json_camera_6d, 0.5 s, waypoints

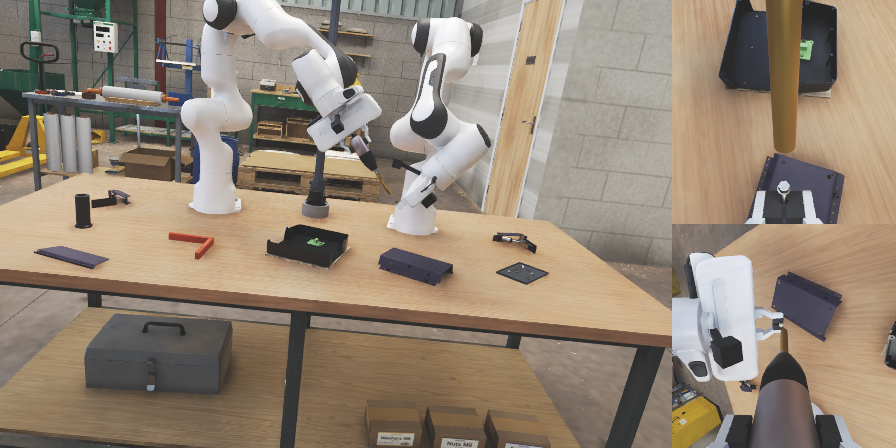R 62 -218 1358, 54 84 9, -80 48 34, 37. L 183 -56 1372, -70 62 36, 25 -27 93, 2. Camera 527, 10 -95 -30
{"right": {"position": [0.062, -0.218, 1.358], "rotation": [-0.244, 0.258, -0.935, -0.805, 0.484, 0.344], "gripper": 0.037}, "left": {"position": [0.183, -0.056, 1.372], "rotation": [-0.670, -0.742, -0.031, 0.251, -0.266, 0.931], "gripper": 0.002}}

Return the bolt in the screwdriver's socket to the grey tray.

{"right": {"position": [0.011, -0.168, 1.397], "rotation": [-0.245, 0.262, -0.933, -0.945, 0.150, 0.290], "gripper": 0.027}, "left": {"position": [0.143, -0.034, 1.422], "rotation": [-0.544, -0.832, -0.107, 0.220, -0.265, 0.939], "gripper": 0.000}}
